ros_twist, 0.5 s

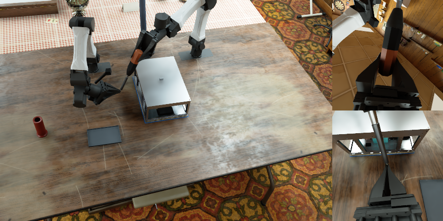R 344 -215 871, 5 81 -59, 99 4 13, 2. L 322 -128 1045, 66 -75 8, 74 64 -18, 34. Camera 1401 -410 2071, -58 25 -78, 29 95 9

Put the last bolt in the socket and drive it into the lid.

right_twist: {linear: {x: -0.002, y: 0.002, z: 0.005}, angular: {x: 0.01, y: 0.01, z: 0.00}}
right_gripper: {position: 0.000}
left_twist: {linear: {x: 0.001, y: 0.003, z: 0.001}, angular: {x: -0.02, y: 0.01, z: 0.00}}
left_gripper: {position: 0.024}
